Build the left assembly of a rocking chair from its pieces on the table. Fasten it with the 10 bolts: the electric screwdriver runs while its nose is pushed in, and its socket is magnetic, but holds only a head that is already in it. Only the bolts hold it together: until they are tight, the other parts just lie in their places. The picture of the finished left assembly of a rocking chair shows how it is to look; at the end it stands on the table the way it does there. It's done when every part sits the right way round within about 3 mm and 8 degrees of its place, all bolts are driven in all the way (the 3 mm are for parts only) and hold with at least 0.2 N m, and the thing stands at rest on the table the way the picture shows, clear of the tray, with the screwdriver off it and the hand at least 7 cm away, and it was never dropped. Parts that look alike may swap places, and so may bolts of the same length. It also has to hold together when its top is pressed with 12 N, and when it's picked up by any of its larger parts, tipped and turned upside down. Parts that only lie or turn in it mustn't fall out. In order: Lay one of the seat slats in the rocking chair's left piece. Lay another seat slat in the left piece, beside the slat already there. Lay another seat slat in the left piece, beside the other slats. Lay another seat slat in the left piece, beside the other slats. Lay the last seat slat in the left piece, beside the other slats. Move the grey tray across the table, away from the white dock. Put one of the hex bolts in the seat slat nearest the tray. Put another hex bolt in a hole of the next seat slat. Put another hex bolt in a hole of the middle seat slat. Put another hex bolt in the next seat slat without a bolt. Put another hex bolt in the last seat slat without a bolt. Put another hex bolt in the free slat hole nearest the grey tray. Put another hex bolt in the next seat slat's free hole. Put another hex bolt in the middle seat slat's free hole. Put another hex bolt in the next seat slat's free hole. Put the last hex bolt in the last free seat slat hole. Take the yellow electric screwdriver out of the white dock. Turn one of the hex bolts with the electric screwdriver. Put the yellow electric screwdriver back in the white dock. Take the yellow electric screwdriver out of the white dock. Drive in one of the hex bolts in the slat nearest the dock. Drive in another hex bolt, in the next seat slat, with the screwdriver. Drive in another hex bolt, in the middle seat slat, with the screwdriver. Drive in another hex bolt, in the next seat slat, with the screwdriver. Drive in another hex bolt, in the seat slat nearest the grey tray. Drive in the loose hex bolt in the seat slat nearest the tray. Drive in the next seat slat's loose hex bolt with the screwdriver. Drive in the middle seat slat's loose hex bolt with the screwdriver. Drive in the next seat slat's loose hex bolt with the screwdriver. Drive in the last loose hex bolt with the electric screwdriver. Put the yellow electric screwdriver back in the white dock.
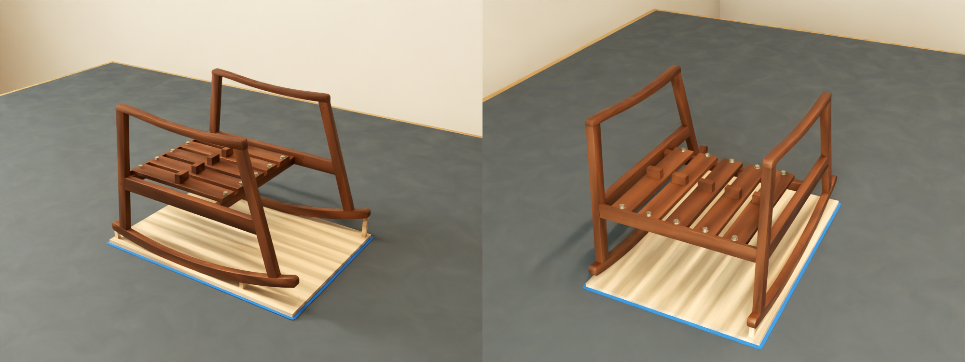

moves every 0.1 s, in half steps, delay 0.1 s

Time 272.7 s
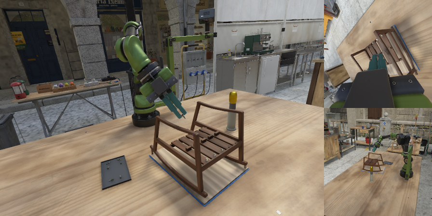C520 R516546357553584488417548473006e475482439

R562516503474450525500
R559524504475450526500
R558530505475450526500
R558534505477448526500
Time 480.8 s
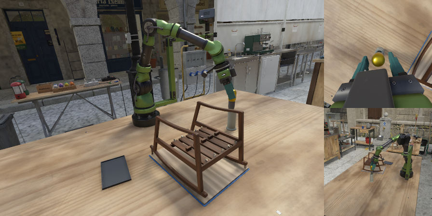C520 R580563434532594487463500407057e494477460

R509526496
R508524497
R506520497
R505514498
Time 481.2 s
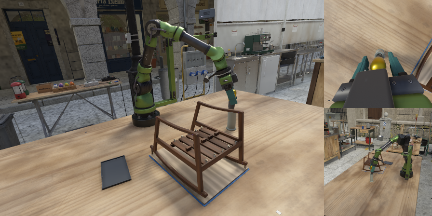C520 R582569434532594487463500407057e497479458

R504510497
R503506499
hold
hold
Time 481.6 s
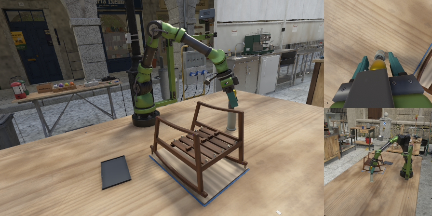C520 R582571433532594487463500407057e498480458

R501500498500500500460
R501500498500500500460
R500500500500500500460
R500500500500500500460
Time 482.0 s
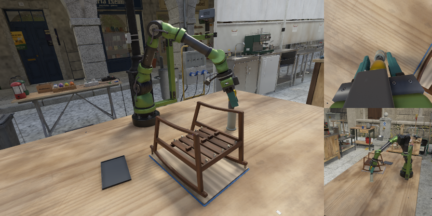C520 R583571433532594487463500407037e498480458

R500500500500500500462
hold
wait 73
R503500499
R505500498502500501500
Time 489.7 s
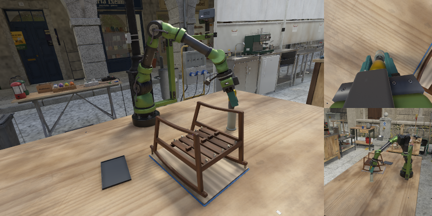C520 R583571433532594487463500407037e498480458

R506500497
R504500497
R501502498
R500506500
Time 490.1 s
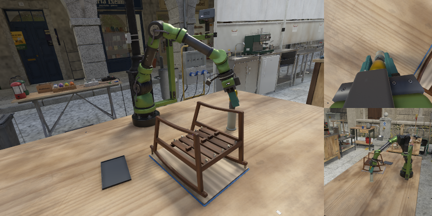C520 R583571433532594488463501407037e499480457

R500506500
R500506500
R499506502
R497506501
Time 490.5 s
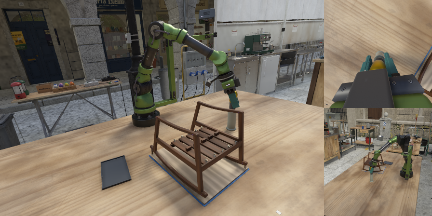C520 R584573432532594487463500407037e499481457

R496506503
R498506504
R498506504
hold
hold
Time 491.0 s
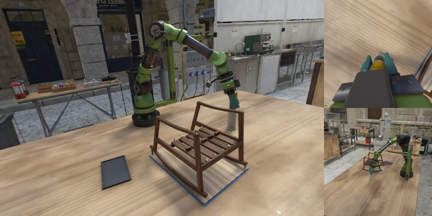C520 R584573432533594487463500407037e500481456

hold
hold
R498506504502500501515
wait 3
R500500500
hold
